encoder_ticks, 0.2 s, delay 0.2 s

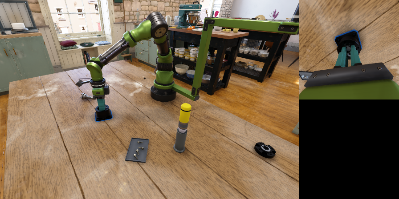R joints -41 42 -58 109 27 64 151, 402 -28 56, 1 0 -100, -46 -89 0, 15. Camera 601 621 494, -53 -67 -52, -79 61 1
1586,2531,1384,3287,2358,2779,3763,15

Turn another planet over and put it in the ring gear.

1616,2503,1432,3288,2324,2752,3617,0
